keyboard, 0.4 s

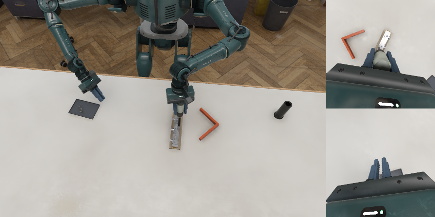R -356 960 648, 51 70 -50, -35 -36 -86, 9. L 50 834 488, 4 96 -26, -99 0 -12, 32. Base. Camera 1035, -3 86 52, 100 3 0

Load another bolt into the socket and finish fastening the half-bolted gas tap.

R> a41 f7 s2 i2 q10 j12 L> f1 x32
